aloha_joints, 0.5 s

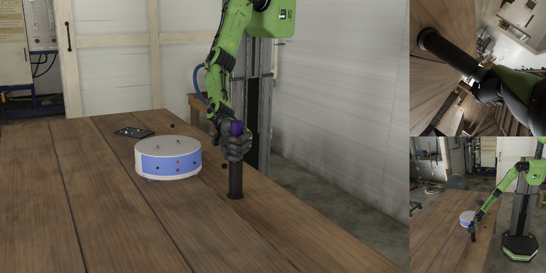R joints 22 39 38 14 -56, 589 -650 148, 49 -87 -11, 86 50 -12, 0, tips 35 65 102, 20 37 70, 5 36 69, -10 33 66. Torso joints 766. Base. Camera 1361 -1242 508, -79 54 -31, 56 83 -1
[0.388, 0.677, 0.655, 0.245, -0.972, 0.00, 0.035, 0.065, 0.102, 0.020, 0.037, 0.070, 0.005, 0.036, 0.069, -0.010, 0.033, 0.066, 0.766, 0.000, 0.000, 0.000]

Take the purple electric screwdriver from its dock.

[0.382, 0.679, 0.663, 0.242, -0.969, 0.00, 0.033, 0.069, 0.100, 0.021, 0.045, 0.053, 0.006, 0.042, 0.055, -0.010, 0.042, 0.047, 0.766, 0.000, 0.000, 0.000]
